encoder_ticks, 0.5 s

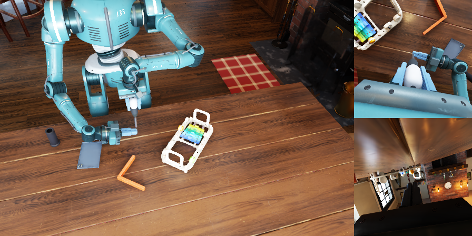R joints 17 15 -35 73 105 -61 84, 419 34 64, 0 98 -20, -100 0 0, 2. L joints 76 22 -77 101 79 -100 76, 426 45 232, 0 0 -100, 0 -100 0, 34. Torso joints 445. Base. Camera 1309 -23 1074, -66 20 -72, 26 96 2
2247,2220,1644,2876,3245,1355,3009,2,2913,2304,1172,3201,2942,915,2915,34,445,0,0,2048

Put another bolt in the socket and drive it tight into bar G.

2247,2220,1644,2876,3245,1355,3009,0,2894,2310,1161,3212,2924,930,2920,0,445,0,0,2048
